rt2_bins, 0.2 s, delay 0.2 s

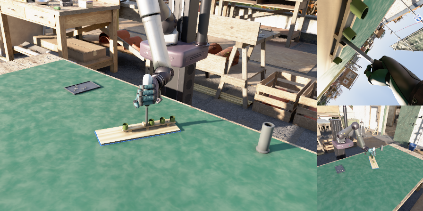R 583 260 141, 93 -36 -4, 36 93 -7, 0, tips 35 65 101, 20 38 68, 5 37 68, -9 32 64, -22 31 61. Base. Camera 1290 919 604, -71 -54 -44, -62 78 5

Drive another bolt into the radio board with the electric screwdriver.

0 127 128 132 128 128 128 255 128 128 128 128 128 128 128 128 128 128 128 128 128 128 128 128 128 128
